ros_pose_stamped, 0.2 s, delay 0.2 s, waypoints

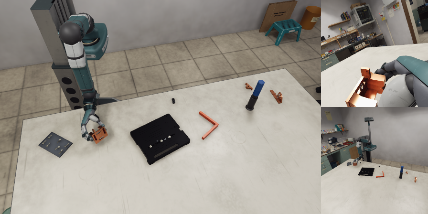R 174 -552 69, 67 -63 -41, -66 -75 6, 66, tips 15 6 125, 23 87 125, 6 87 125. Base. Camera 487 -1202 1047, 1 65 -76, 100 0 0
pose: {position: {x: 0.1742, y: -0.5522, z: 0.0690}, orientation: {x: 0.790, y: -0.282, z: 0.499, w: 0.217}}
gripper: {position: 0.0658}
thumb: {thumb_x: 0.0145, thumb_y: 0.0063, thumb_z: 0.1245}
index: {index_x: 0.0231, index_y: 0.0872, index_z: 0.1252}
middle: {middle_x: 0.0057, middle_y: 0.0870, middle_z: 0.1251}
base: {forward: 0.0000, left: 0.0000, turn_left: 0.000}

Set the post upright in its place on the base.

pose: {position: {x: 0.1622, y: -0.5561, z: 0.0710}, orientation: {x: 0.859, y: -0.227, z: 0.395, w: 0.233}}
gripper: {position: 0.0510}
thumb: {thumb_x: 0.0180, thumb_y: 0.0443, thumb_z: 0.1175}
index: {index_x: 0.0219, index_y: 0.0663, index_z: 0.1232}
middle: {middle_x: 0.0054, middle_y: 0.0676, middle_z: 0.1217}
base: {forward: -0.0010, left: 0.0000, turn_left: 0.000}
